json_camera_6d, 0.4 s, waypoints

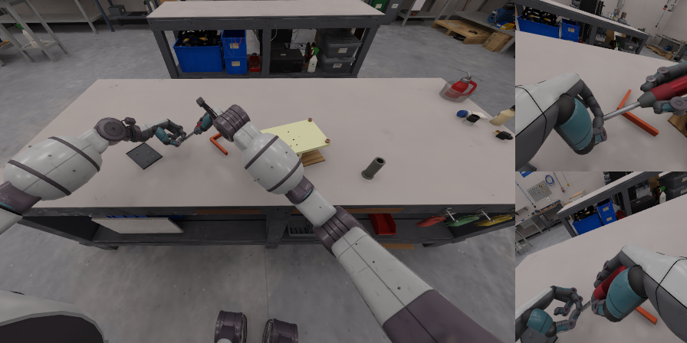R -231 -179 698, -78 27 57, 23 -72 66, 23, tips 21 34 153, 34 77 155, 9 78 154. L -325 -136 763, 73 44 53, -2 78 -62, 0, tips 24 -52 132, 27 -68 137, 9 -54 85. Base. Head 8 54. Camera 599, 0 -59 -81
{"right": {"position": [-0.231, -0.179, 0.698], "rotation": [-0.584, -0.642, -0.496, 0.233, -0.718, 0.655], "gripper": 0.023, "thumb": [0.021, 0.034, 0.153], "index": [0.034, 0.077, 0.155], "middle": [0.009, 0.078, 0.154]}, "left": {"position": [-0.325, -0.136, 0.763], "rotation": [0.688, -0.440, -0.577, -0.024, 0.781, -0.624], "gripper": 0.000, "thumb": [0.024, -0.052, 0.132], "index": [0.027, -0.068, 0.137], "middle": [0.009, -0.054, 0.085]}, "base": [0.000, 0.000, 0.000], "head": [0.140, 0.942]}

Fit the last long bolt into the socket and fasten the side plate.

{"right": {"position": [-0.234, -0.177, 0.699], "rotation": [-0.585, -0.642, -0.496, 0.234, -0.718, 0.655], "gripper": 0.009, "thumb": [0.026, 0.062, 0.144], "index": [0.031, 0.063, 0.150], "middle": [0.009, 0.071, 0.151]}, "left": {"position": [-0.323, -0.137, 0.761], "rotation": [0.687, -0.438, -0.579, -0.025, 0.782, -0.622], "gripper": 0.000, "thumb": [0.024, -0.042, 0.133], "index": [0.026, -0.076, 0.136], "middle": [0.009, -0.054, 0.088]}, "base": [0.000, 0.000, 0.000], "head": [0.138, 0.942]}
